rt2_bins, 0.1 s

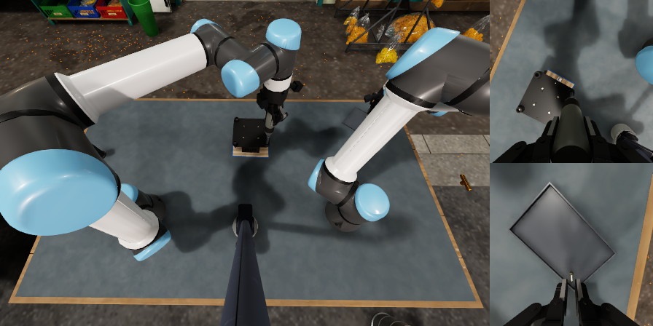R 583 -661 46, 0 0 -100, 100 7 0, 11. L 337 -88 303, 1 -3 -100, -88 -47 1, 36. Camera -99 1 842, 43 0 -90, 1 -100 0

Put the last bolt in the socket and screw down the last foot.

0 128 132 126 128 128 116 222 128 128 130 128 128 128 176
